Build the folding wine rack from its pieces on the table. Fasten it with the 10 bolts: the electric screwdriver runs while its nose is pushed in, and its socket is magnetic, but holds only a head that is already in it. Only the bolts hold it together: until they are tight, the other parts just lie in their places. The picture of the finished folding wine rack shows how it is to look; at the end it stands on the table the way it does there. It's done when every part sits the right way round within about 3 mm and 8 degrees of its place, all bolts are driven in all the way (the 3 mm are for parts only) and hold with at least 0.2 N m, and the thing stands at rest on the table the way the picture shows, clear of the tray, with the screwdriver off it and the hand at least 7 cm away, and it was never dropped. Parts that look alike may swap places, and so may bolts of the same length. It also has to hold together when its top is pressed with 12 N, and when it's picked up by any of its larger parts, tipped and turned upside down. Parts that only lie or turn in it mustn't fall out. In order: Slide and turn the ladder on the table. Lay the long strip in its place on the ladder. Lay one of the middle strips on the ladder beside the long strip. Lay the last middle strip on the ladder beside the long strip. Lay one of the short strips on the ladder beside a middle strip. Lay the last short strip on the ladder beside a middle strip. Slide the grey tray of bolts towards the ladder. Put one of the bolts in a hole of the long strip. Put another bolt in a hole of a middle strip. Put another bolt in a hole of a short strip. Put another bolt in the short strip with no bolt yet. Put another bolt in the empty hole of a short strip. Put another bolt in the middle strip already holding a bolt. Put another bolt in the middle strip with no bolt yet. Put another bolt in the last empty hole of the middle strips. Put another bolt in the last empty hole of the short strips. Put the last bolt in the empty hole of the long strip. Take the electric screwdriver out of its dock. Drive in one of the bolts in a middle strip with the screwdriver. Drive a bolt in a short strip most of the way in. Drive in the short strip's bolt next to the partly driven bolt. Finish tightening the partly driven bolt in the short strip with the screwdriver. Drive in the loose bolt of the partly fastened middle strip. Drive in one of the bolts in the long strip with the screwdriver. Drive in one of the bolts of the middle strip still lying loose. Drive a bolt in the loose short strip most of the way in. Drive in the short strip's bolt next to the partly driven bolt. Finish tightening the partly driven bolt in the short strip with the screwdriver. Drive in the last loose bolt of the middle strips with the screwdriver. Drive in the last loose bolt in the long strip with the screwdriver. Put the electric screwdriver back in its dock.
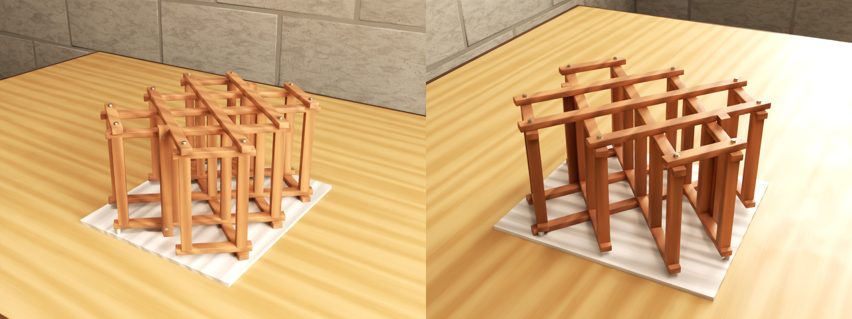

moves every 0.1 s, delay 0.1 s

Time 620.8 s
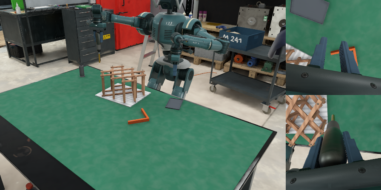C527 R421616688499600496407500537034e425586762 L546645604501600501481501402024e616606623

R501498498
hold
hold
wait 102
L497500503500498500500
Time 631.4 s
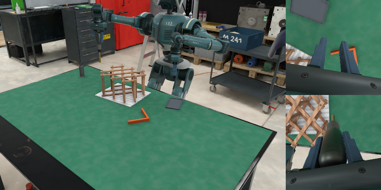C527 R421616688499600495407500537034e425586761 L546645604500600501481501402024e616606623

L492501508500494500503
L484502515500490500500
L478503521500486500494
L475504525500483500500
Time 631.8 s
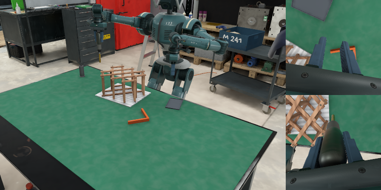C527 R421616688499600495407500537034e425586761 L542645607500600501489501401027e613607622

L473504526500482500500
L472503527500482500500
L472503527500482500497
L472504526500482500500
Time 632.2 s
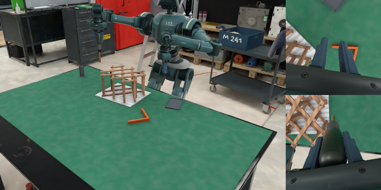C527 R421616688499600495407500537034e425586761 L528647620500600501519501402018e599610619

L472504526500482501500
L472503527500482501500e471495498
L472503527500482500497e470490499
L472502526500482500507
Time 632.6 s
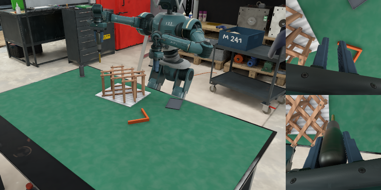C527 R421616688499600496407500537034e425586761 L517649631500600501542501409018e589610618

L472503526501482501500
L473504526501482500500
L473503526500482500500
L472503526499481501500
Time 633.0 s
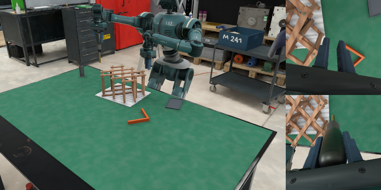C527 R421616687499600496407500537034e425586761 L503650644500600501568501427015e570610620

L473504526500482501496e468500509
L473504526501482500500
L473503525501482500500
L475503524502484499500
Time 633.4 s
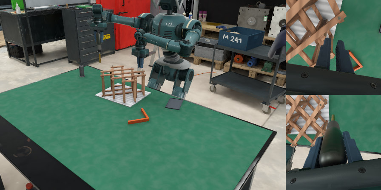C527 R421616688499600495407500537034e425587761 L490652655500600501586500449011e556610625

L478503523505485498500
L481502521509487497500
L484502520513489496500
L485502519514490496503
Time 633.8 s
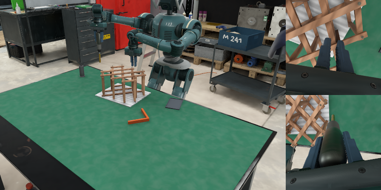C527 R421616688499600495407500537034e425587761 L480653665503599512595500469011e546613631

L485501518514490497500
L485501518515490497496
L485501518515491497500
L484500518515490498500
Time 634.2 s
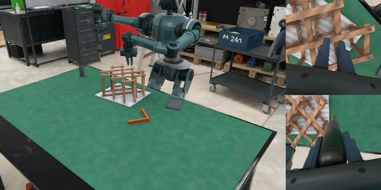C527 R421616688499600495407500537034e425587761 L473653673505594534599500484009e541618635

L484500518514490499500
L484500519515490499500
L483500518515490500500
L483500518515490501500e498511507
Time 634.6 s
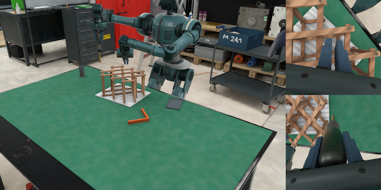C527 R421616688499600495407500537034e425587761 L467653680501585553600500497007e539622638

L483499518515490501503
L483499518515490501503
L483500517515490502497
L483499516514490503500
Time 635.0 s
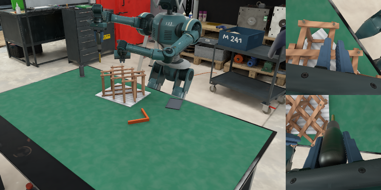C527 R421616688499600495407500536034e425586761 L458653689489568572599500515010e538630643

L484499515513491503500
L488499511510493502500
L492499507507495502500
hold
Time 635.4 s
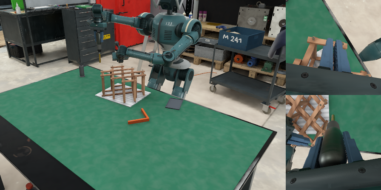C527 R421616688499600495407500537034e425586761 L452652694479555581597500526004e538634646

hold
L500500500
hold
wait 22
L500502501
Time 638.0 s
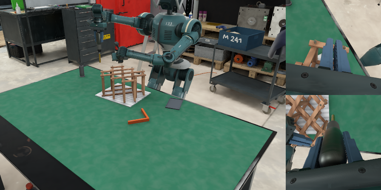C527 R421616688499600495407500537034e425586761 L451652695476553582596500528004e538636646

L499505503
L498510507
L498515510
L498517511
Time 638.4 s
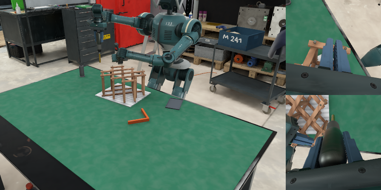C527 R421616688499600495407500537034e425586761 L450656697476553582596500528004e538637647

L497516510
L498514507
L499510505
L499507503
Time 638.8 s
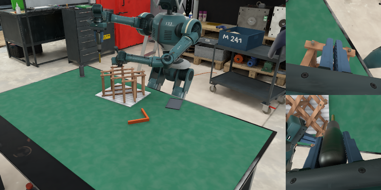C527 R421616688499600495407500537034e425586761 L449663701477553582596500528004e537640651

L499505502
L500504501
L500503501
L500504500
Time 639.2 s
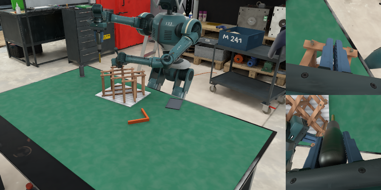C527 R421616688499600495407500536034e425586761 L449664701476553582596500528004e537641652

hold
L500505501
hold
hold
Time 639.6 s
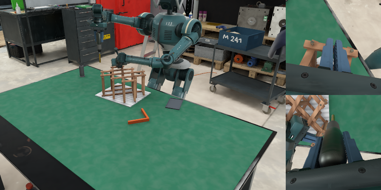C527 R421616688498600495407500536034e425586761 L449664701476552582596501528004e537641652

hold
hold
hold
hold
hold
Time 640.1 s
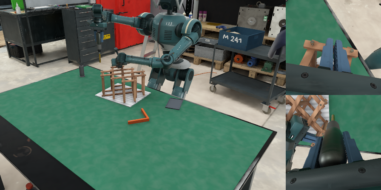C527 R421616688498600495407500537034e425586761 L449664701476552582596501528004e537641652

hold
hold
L500506501
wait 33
R500502496
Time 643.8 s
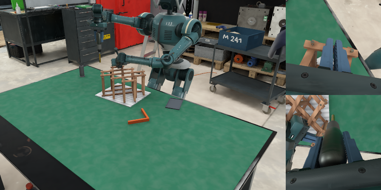C527 R421616688498600495407500537034e425586761 L449664701476552582596501528004e537641652

R501505489501500500500
R502509481502500499500
R503512475503500499500
R503513477
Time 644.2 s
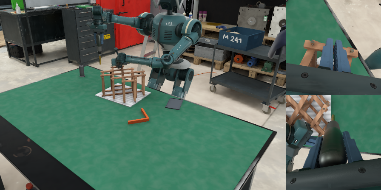C527 R422620680500600498407500537034e426587753 L449664701476552582596501528004e537641652

R503510482501500500500
R501505490
R500501496
R500499500500500499500
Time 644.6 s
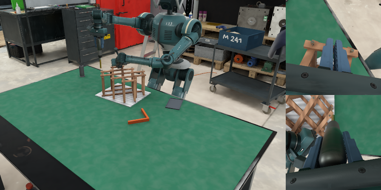C527 R423623675499600500407500537034e427588748 L449664701476552582596501528004e537641652

R500499500
hold
hold
hold
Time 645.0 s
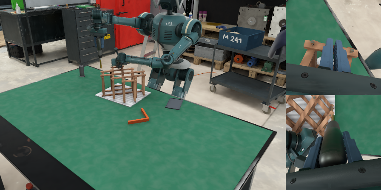C527 R423623675500600500407500537034e427588747 L449664701476552582596501528004e537641652

hold
hold
hold
hold
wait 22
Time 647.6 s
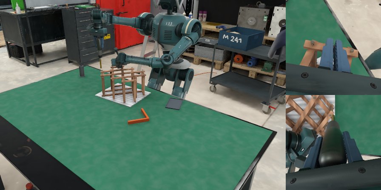C527 R423623675500600500407500537034e427588748 L449664701476552582596501528004e537641652

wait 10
R501500500
R502501499
R503502499
R504502498
